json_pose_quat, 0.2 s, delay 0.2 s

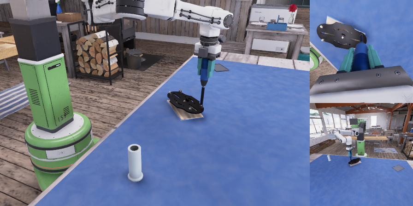R 807 49 206, 0 0 -100, 97 -25 0, 34. Base. Camera 1021 -912 557, -37 81 -46, 91 42 0
{"arm": {"position": [0.807, 0.049, 0.206], "rotation": [0.003, -0.789, -0.614, 0.000], "gripper": 0.034}, "base": [0.000, 0.000, 0.000]}

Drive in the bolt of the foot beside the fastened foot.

{"arm": {"position": [0.807, 0.048, 0.202], "rotation": [-0.002, -0.789, -0.614, 0.002], "gripper": 0.000}}
